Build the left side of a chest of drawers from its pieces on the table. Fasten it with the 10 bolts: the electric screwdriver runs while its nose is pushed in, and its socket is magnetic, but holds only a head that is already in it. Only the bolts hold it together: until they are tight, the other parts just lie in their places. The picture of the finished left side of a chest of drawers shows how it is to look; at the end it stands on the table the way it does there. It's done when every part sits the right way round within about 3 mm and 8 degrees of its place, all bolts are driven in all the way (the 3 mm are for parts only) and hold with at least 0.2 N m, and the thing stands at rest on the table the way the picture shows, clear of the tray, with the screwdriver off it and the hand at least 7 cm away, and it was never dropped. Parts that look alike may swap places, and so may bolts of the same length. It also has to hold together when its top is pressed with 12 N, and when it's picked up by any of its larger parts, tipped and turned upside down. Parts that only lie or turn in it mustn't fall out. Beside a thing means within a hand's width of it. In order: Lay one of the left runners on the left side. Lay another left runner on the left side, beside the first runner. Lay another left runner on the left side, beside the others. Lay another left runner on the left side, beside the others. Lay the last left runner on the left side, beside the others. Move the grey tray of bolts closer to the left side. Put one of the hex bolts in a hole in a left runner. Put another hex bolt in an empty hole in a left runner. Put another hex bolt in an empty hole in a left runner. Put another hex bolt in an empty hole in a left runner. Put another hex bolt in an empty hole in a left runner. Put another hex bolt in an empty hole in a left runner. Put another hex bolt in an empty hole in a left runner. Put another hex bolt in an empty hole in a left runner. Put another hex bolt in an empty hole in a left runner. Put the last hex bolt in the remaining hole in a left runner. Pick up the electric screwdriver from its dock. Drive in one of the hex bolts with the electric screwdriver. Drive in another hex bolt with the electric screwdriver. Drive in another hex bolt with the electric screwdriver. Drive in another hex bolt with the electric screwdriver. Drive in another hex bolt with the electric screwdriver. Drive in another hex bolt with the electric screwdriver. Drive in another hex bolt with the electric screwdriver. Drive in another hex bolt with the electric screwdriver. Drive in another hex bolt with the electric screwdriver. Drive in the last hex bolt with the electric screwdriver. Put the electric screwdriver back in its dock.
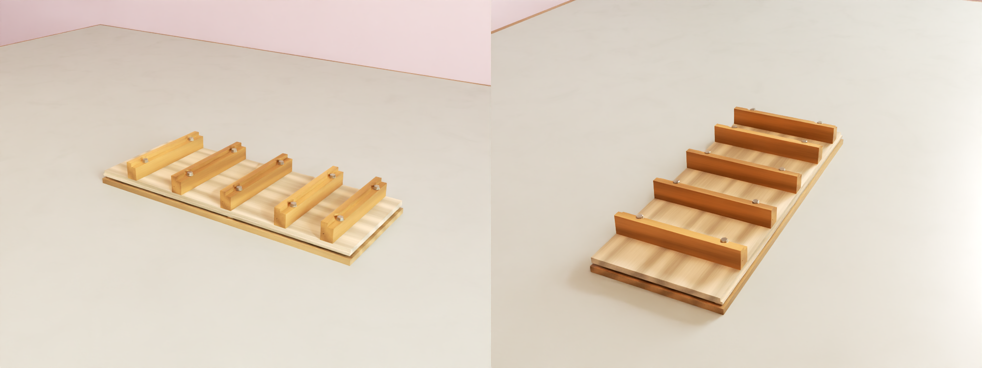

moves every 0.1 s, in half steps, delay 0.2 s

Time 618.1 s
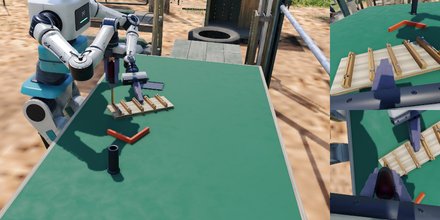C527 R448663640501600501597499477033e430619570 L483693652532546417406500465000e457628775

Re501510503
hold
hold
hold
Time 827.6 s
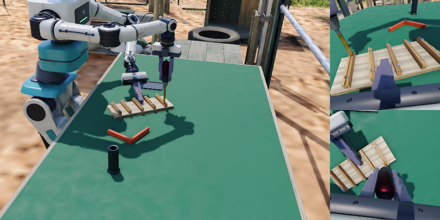C527 R511662650501600501597499476033e452597603 L483693652532546417406501465000e457628774

hold
R501512498
hold
hold
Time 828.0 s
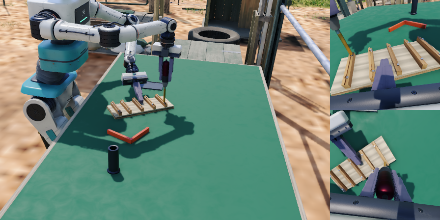C527 R511662650501600501597499476033e452597603 L483693652532546417406501465000e457628774

hold
hold
hold
hold
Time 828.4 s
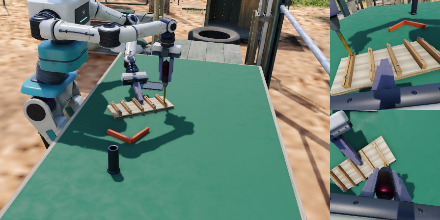C527 R511662650501600501597499476033e452597603 L483693652532546417406501465000e457628774

R501512498
hold
hold
hold
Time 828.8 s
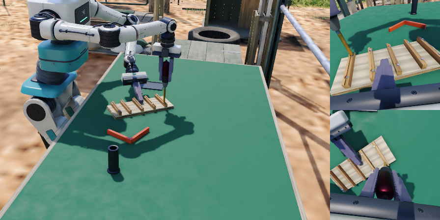C527 R511662650501600501597499476033e452597603 L483693652532546417406501465000e457628774

hold
hold
R501512498
hold
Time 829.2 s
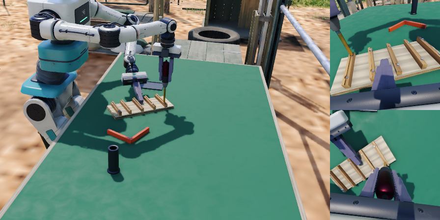C527 R511662650501600501597499476033e452597603 L483693652532546417406501465000e457628774

hold
hold
hold
hold
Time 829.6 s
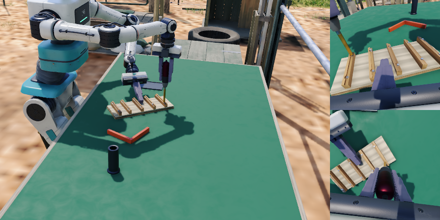C527 R511662650501600501597499476033e452598603 L483693652532546417406501465000e457628774

hold
hold
hold
hold
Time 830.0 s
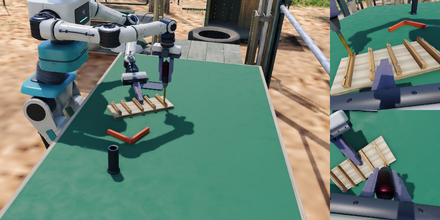C527 R511663650501600501597499476033e452598603 L483693652532546417406501465000e457628774

hold
R501512498
hold
hold
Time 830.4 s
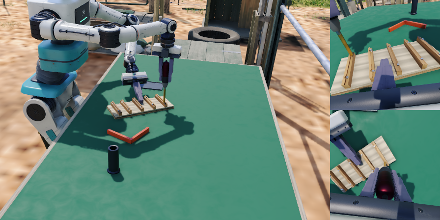C527 R511663650501600501597499476033e452598603 L483693652532546417406501465000e457628774

hold
hold
hold
R501512498
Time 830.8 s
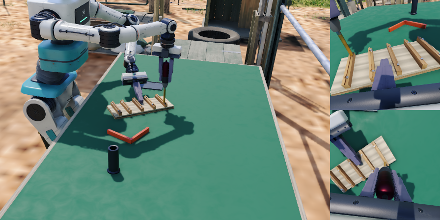C527 R511663650501600501597499476033e452598603 L483693652532546417406501465000e457628774

hold
hold
hold
R501512498
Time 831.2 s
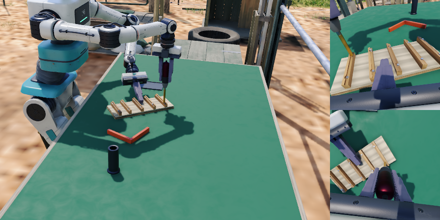C527 R511663650501600501597499476033e452598603 L483693652532546417406501465000e457628774

hold
hold
R501512498
hold
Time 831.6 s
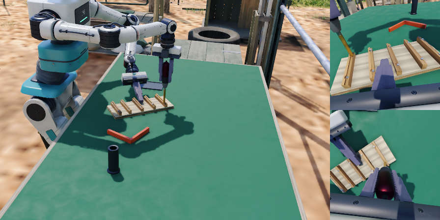C527 R511663650501600501597499476033e452598603 L483693652532546417406501465000e457628774

hold
R501512498
hold
hold
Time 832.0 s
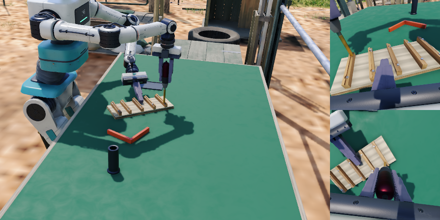C527 R511663650501600501597499476033e452598603 L483693652532546417406501465000e457628774

R501512498
hold
hold
R501512498
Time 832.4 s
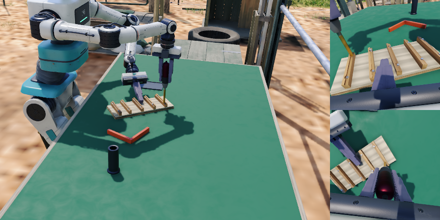C527 R511663650501600501597499476033e452598603 L483693652532546417406501465000e457628774

hold
hold
R501512498
hold
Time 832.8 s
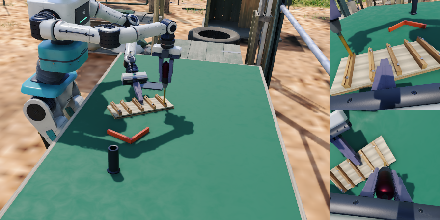C527 R511664650501600501597499477033e452598603 L483693652532546417406501465000e457628774

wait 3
R501514498
hold
R501512498
hold
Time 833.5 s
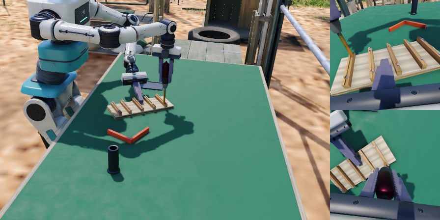C527 R511664650501600501597499476033e452598603 L483693652532546417406501465000e457628774

hold
hold
hold
Re500514500
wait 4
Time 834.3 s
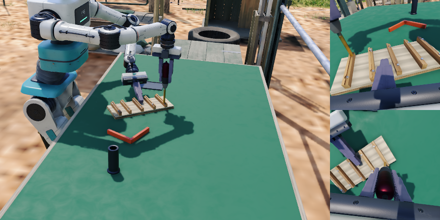C527 R511664650501600501597499476033e452599603 L483693652532546417406501465000e457628774

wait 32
R501510498
R502506501
R502502501
R500498500
R501494498
R501490498
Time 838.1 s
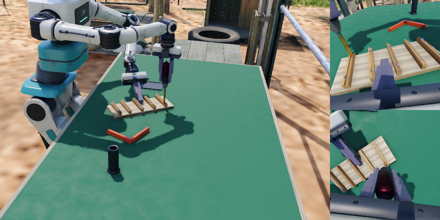C527 R511663650501600500597499476033e452599603 L483693652532546417406501465000e457628774

R501482498
R500478500
R500482500
R498484499
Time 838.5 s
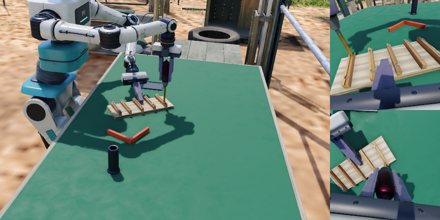C527 R511661650501600501597499476033e452598603 L483693652531546417406501465000e457628774

R487484494
R471484486
R461484479
R456484475
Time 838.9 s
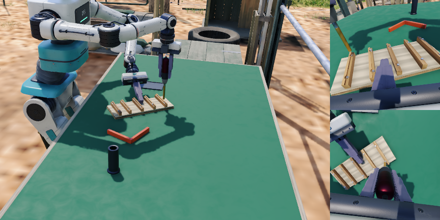C527 R510657649501600501597499476033e452596601 L483693652531546417406500465000e457628774

R459488475501500503500
R467492478
R477494484
R487496491
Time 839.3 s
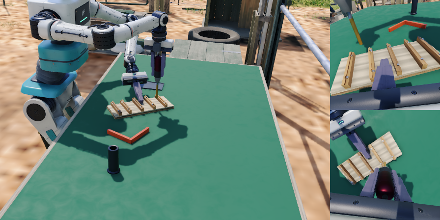C527 R501654644501600501597499476033e448595591 L483693652531546417406501465000e457628774

R495498497
R498498499
hold
hold
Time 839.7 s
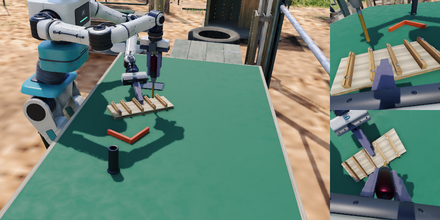C527 R497653642501600501597500476033e446595587 L483693652531546417406501465000e457628774

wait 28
R502502501
R502510501
R501518503
R502524504
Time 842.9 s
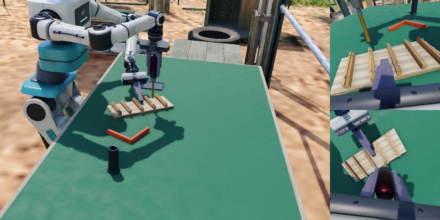C527 R497654642501600501597500476033e446595587 L483693652531546417406501465000e457628774

R502524504
R502518501
R500510500
hold
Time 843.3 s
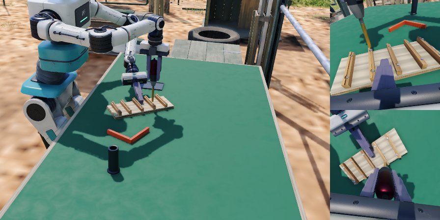C527 R497659643500600501597500476033e446598587 L483693652531546417406501465000e457628774

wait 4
R503500499
R503504499
R503508499
R501506498
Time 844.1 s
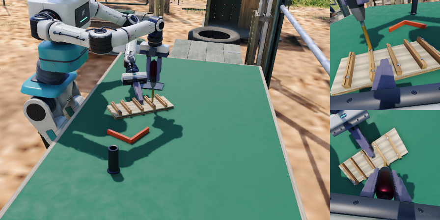C527 R497660643501600501597500476033e446598587 L483693652531546417406501465000e457628774

R501504498
R500506500
R500506500
R500508500
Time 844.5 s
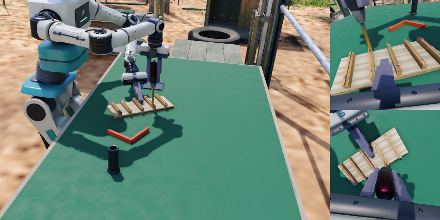C527 R497661643501600501597500476033e446599587 L483693652531546417406501465000e457628774

hold
R502508501
R502510501
R500510500
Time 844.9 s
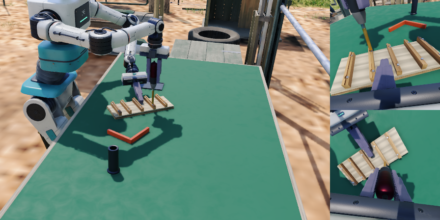C527 R497662643501600501597499476033e446599587 L483693652532546417406501465000e457628774

hold
R499510497
hold
hold
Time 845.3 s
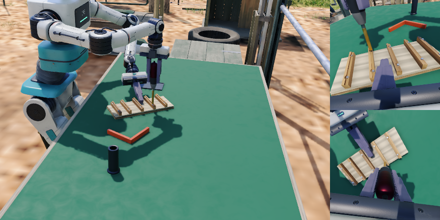C527 R497662643501600500597499476033e446599587 L483693652532546417406501465000e456628774

R500510500
R500512500
hold
hold
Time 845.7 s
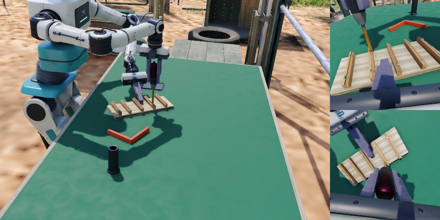C527 R497662643501600501597499476033e446599587 L483693652532546417406501465000e456628774

hold
R501512498
hold
hold
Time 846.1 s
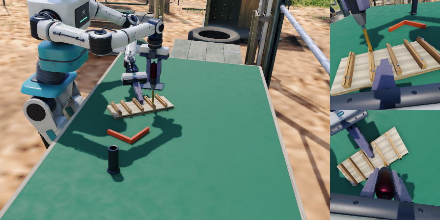C527 R497662643501600501597499476033e446599587 L483693652532546417406501465000e457628774

hold
R500512500
hold
hold
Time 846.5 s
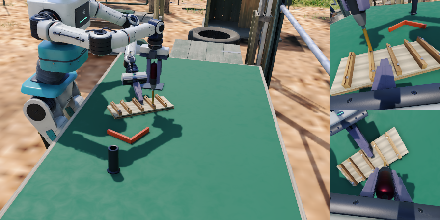C527 R497662643501600501597499476033e446600587 L483693652532546417406501465000e457628774

hold
hold
R501512498
hold
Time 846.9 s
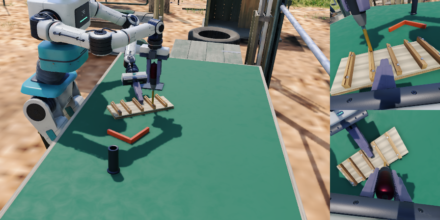C527 R497663643501600501597499476033e446600587 L483693652532546417406501465000e457628774

hold
hold
hold
hold
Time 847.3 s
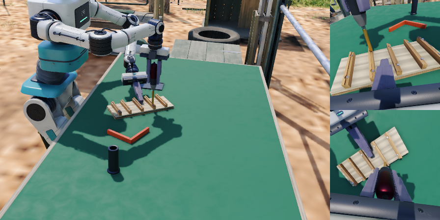C527 R497663643501600501597500476033e446600587 L483693652532546417406501465000e457628774

hold
Re500524500
hold
hold
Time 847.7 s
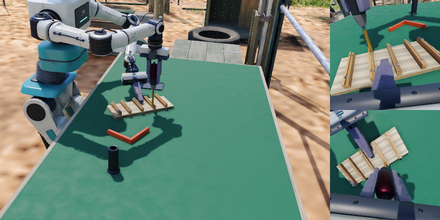C527 R497663643501600501597500476033e446600587 L483693652532546417406501465000e457628774

hold
hold
R500512500
hold
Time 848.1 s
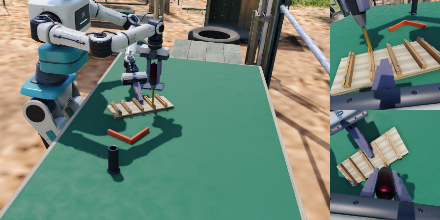C527 R497663642501600501597499476033e446602587 L483693652532546417406501465000e457628775

hold
R501512498
hold
hold
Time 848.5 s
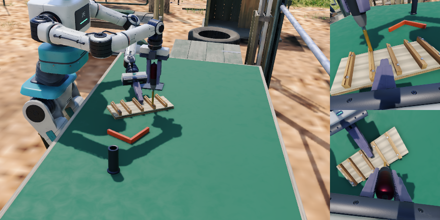C527 R497663643501600501597499476033e446602587 L483693652532546417406501465000e457628775

hold
R500512500
hold
hold
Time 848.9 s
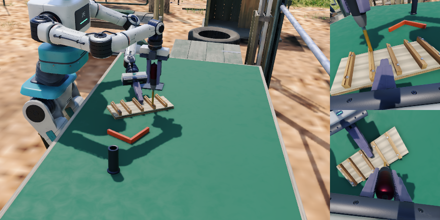C527 R497663643501600501597499476033e446602587 L483693652532546417406501465000e457628775

hold
R501512498
hold
hold
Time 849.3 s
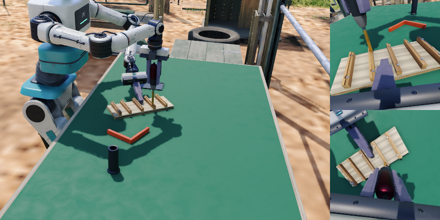C527 R497663643501600501597499476033e446603587 L483693652532546417406501465000e457628775

hold
hold
hold
R500512500
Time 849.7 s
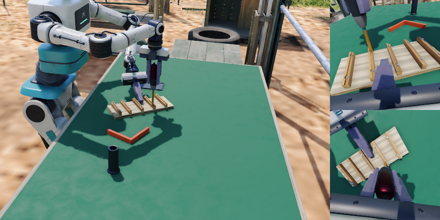C527 R497664643501600501597499476033e446603587 L483693652532546417406501465000e457628775

hold
hold
hold
R501512498
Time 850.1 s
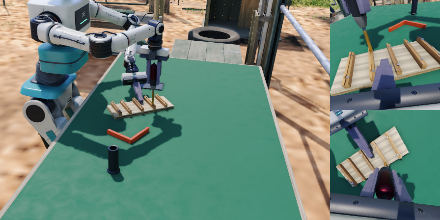C527 R497664643501600501597499476033e446603587 L483693652532546417406501465000e457628775

hold
hold
hold
hold
